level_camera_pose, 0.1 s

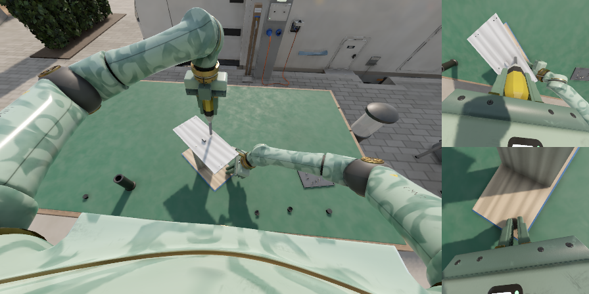R 37 655 292, -57 82 5, 9 0 100, 10. L -40 340 368, 0 100 1, 100 0 -8, 33. Base. Head 5 57. Camera 676, 0 84 55, 100 0 0
R509664323443582505509500600010 L490585342500600501600500492033 B500500500 E500500

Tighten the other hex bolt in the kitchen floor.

L490586342500600501600500492000
